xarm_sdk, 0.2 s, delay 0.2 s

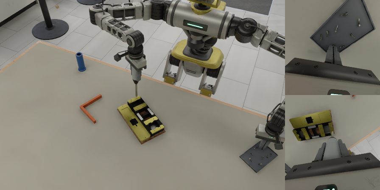R 369 -182 957, 1 0 -100, -50 -87 0, 38. L 356 463 775, 0 0 -100, 13 -99 0, 2. Base. Camera 1163 249 1799, -61 -30 -74, -45 89 0
right.set_servo_cartesian([368.7, -182.1, 957.4, -179.8, -0.3, -30.0])
right.set_gripper_position(291)
left.set_servo_cartesian([355.5, 463.5, 775.0, -180.0, 0.1, 7.5])
left.set_gripper_position(13)
base.move(0.0, 0.0, 0.0)

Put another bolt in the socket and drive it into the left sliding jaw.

right.set_servo_cartesian([368.7, -182.1, 950.2, -179.9, -0.3, -30.0])
right.set_gripper_position(214)
left.set_servo_cartesian([355.2, 463.6, 773.0, -180.0, 0.2, 7.5])
left.set_gripper_position(1)
